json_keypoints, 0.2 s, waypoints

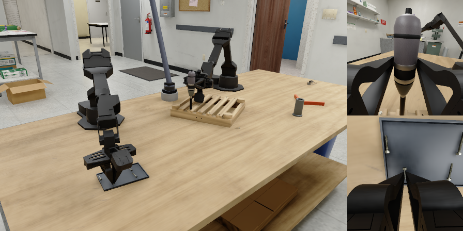R 549 -666 15, 0 -1 -100, 9 100 -1, 2. L 314 -121 177, 41 -91 8, -91 -41 0, 35. Camera 1199 -961 512, -71 59 -37, 64 77 0
{"right": {"points": [549.7, -665.2, 135.0, 548.4, -676.6, 15.1, 550.4, -655.1, 15.0]}, "left": {"points": [264.6, -11.7, 167.3, 288.6, -132.1, 176.9, 338.6, -109.6, 176.8]}}

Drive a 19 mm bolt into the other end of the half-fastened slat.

{"right": {"points": [549.4, -665.1, 135.0, 548.2, -675.7, 15.1, 550.1, -655.8, 15.0]}, "left": {"points": [264.6, -11.8, 166.8, 293.2, -130.0, 176.6, 334.1, -111.7, 176.5]}}
